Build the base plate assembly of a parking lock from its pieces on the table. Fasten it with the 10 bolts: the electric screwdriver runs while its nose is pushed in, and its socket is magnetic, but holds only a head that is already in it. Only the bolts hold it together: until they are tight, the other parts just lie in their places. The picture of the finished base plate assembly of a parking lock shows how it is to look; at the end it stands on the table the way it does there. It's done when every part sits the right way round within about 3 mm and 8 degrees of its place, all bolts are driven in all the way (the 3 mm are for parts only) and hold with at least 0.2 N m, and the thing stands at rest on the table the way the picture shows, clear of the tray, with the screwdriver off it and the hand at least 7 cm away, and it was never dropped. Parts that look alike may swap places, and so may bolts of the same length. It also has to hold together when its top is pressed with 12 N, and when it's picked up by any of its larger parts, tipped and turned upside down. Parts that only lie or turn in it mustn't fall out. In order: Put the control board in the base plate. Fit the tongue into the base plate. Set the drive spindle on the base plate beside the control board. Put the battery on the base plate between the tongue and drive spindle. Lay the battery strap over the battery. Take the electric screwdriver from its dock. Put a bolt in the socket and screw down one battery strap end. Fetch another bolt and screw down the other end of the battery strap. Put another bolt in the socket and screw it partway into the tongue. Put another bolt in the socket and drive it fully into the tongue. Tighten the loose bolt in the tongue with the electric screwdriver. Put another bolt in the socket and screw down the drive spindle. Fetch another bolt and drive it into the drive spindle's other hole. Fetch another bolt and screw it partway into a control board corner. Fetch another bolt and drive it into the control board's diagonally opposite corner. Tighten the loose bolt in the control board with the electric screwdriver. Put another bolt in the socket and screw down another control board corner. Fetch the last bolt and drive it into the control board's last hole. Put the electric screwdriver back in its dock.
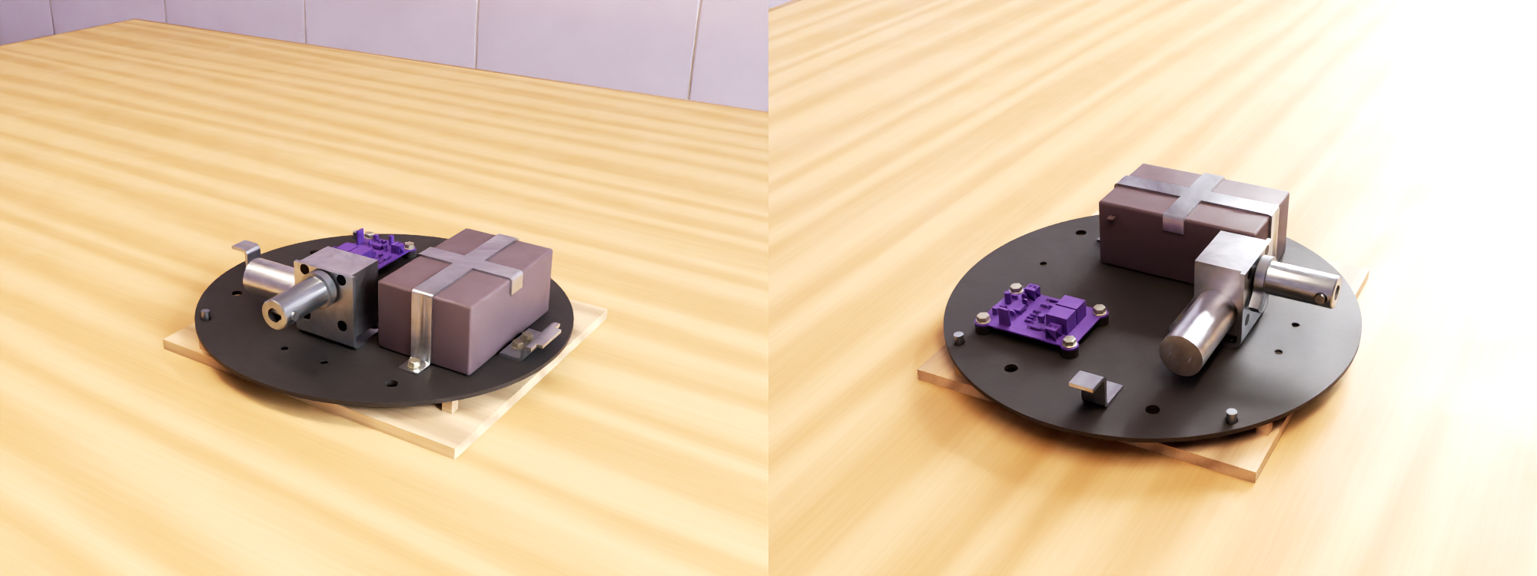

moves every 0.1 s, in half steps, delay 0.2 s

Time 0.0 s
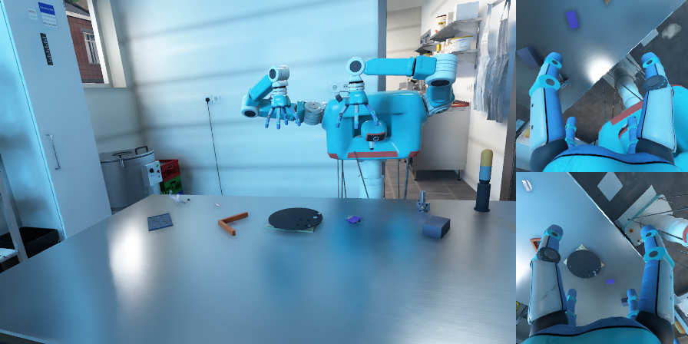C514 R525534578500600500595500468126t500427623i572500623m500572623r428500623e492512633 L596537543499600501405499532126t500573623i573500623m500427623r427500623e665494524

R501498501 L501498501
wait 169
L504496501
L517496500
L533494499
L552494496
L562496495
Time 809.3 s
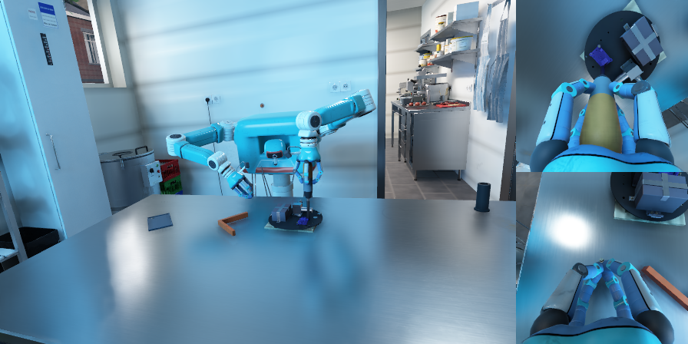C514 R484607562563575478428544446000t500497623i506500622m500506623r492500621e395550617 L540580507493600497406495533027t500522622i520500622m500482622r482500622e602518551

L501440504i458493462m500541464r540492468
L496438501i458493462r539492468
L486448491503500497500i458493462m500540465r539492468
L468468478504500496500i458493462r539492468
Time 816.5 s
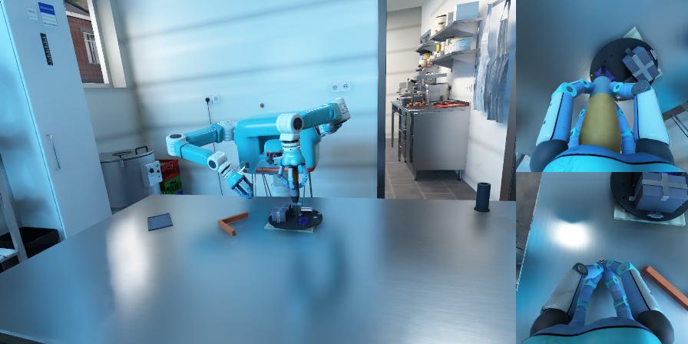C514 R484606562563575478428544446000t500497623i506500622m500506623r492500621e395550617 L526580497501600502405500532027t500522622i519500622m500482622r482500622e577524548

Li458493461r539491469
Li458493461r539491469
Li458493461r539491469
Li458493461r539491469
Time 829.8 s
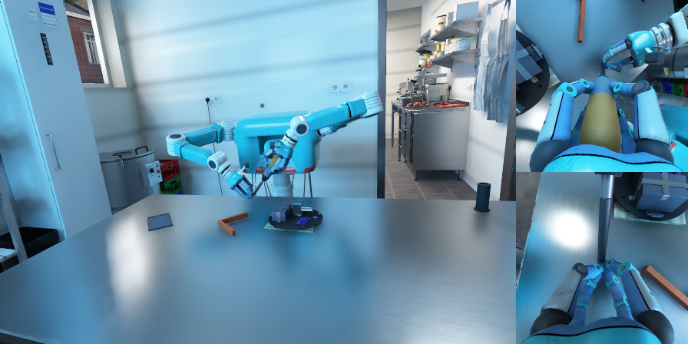C514 R483607562563575478428544446000t500497622i506500623m500506623r492500621e395550617 L509577553441579516419443485027t500522622i519500622m500482622r482500622e610518553

L499494501538448488500i458494458m501540465r538491470
L499494501538446488500i458494458m501540465r538491470
L499496501538444485500i458494458m501540464r538491470
L497496503538444485500i458494458m501540464r538491470
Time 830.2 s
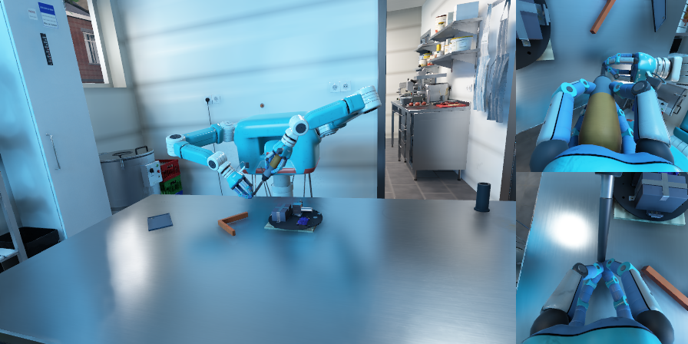C514 R484606562563575478428544446000t500497623i506500623m500506623r492500621e395550617 L509577553443580516432465435027t500522622i519500622m500482622r482500622e608514554

L500496503517476495500i458494458m501540464r539491470
L503498503484522507500i458494458m501540464r539491469
L503498503465548512500i458494458m501540464r539491469
L501496504460554514500i458494458m501540464r538491470e507514496
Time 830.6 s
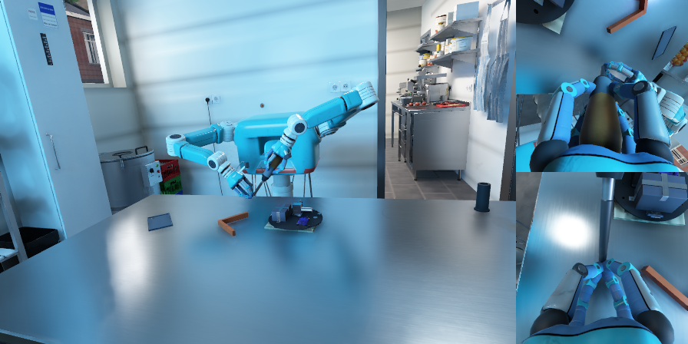C514 R484606562563575478428544446000t500496623i506500622m500506623r492500621e395551617 L508577554444581516442475423027t500522622i519500622m500482622r482500622e607513554

L501496501460556514500i458494458m501540464r538491470
L501498501460556514500i458494458m501540464r538491470
L501500501462554515500i458494458m501540464r539491469
L501496501462554515500i458494458m501540464r539491469
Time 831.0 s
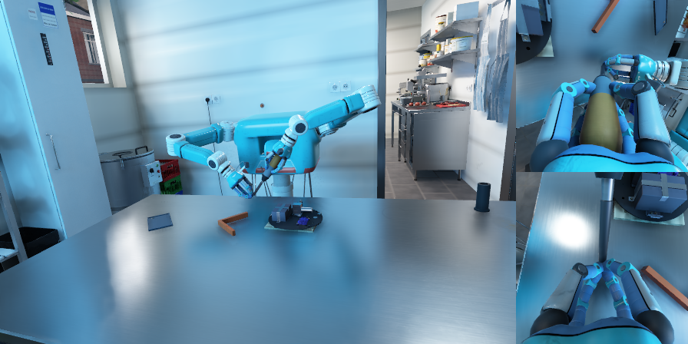C514 R484606562563575478428544446000t500496623i506500622m500506623r492500621e395550617 L509577554442580515423452458027t500522622i519500622m500482622r482500622e609516553

L501496501460556514500i458494458m501540464r539491469
L501496501460556514500i458494458m501540464r538491469
R499498501 L500496500462554515500i458494458m501540464r539491469e506518497
R496498501 L501496501462554515500i458494458m501540465r539491470
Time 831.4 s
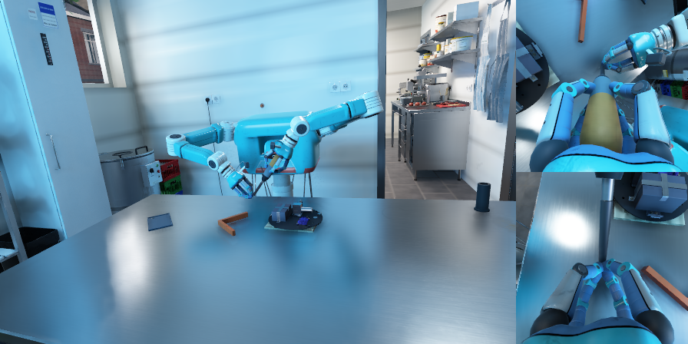C514 R484606562563575478428544446000t500496623i506500622m500506623r492500621e395550617 L509577553440579516423438514027t500522622i519500622m500482622r482500622e611522552

R494500503 L501496501460556514500i458494458m501540465r539491470
R493506504 L503496500462556512500i458494458m501540464r539491470
R489510506 L501494499465552512500i458494458m501540464r539491469
R486512506 L500494500467546512500i458494458m501540464r539491469
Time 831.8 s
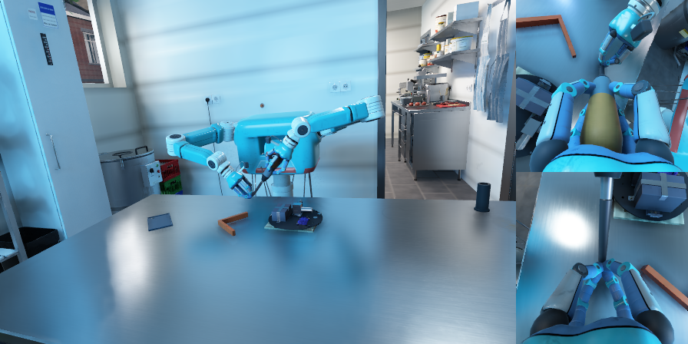C514 R483607562563575478429544446000t500496623i506500622m500506623r492500621e395551618 L509577553440578519445443561027t500522622i519500622m500482622r482500622e612526552

R483510508 L500494503477530508500i458494458m501540464r539491469
R477510511 L501496501490512504500i458494458m501540464r539491469
R473504512 L501496501i458494458m501540464r539491469
R473500512 Li458494458m501540464r539491469
